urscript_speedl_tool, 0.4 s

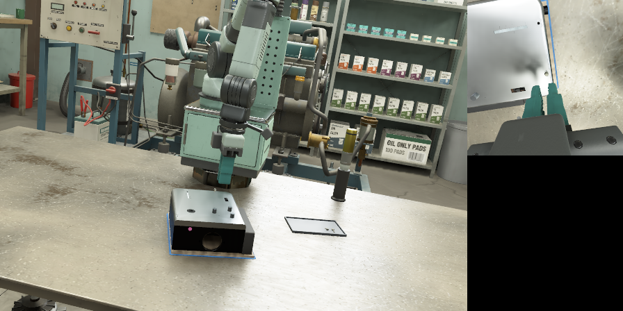R 28 381 1199, -3 100 3, -18 -3 98, 11. Camera 501, 4 26 97, 99 -14 0

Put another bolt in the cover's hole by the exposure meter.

speedl(in_tool([-0.210, -0.023, -0.032, -0.14, 0.09, 1.04]), a=5)
rq_move(221)
